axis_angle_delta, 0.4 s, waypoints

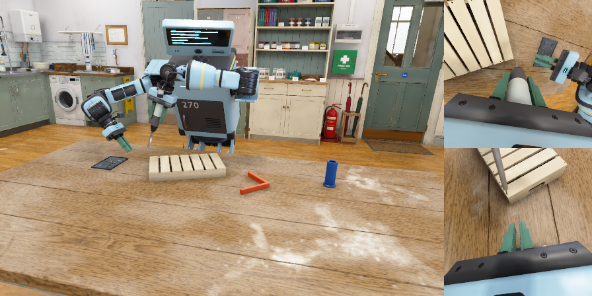R 501 -209 75, -2 62 -78, 99 11 6, 10. L 484 -73 220, -1 -33 -94, 1 -94 33, 35. Base. Camera 1623 489 491, -93 -22 -31, -24 97 2

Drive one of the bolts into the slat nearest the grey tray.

right position: 0.8 -4.4 -0.8; rotation: -0.80 -0.25 0.54 36.9; gripper: 1.0
left position: -2.3 0.7 1.9; rotation: 1.00 0.02 -0.01 18.8; gripper: 2.5
base: 0.0 0.0 0.0
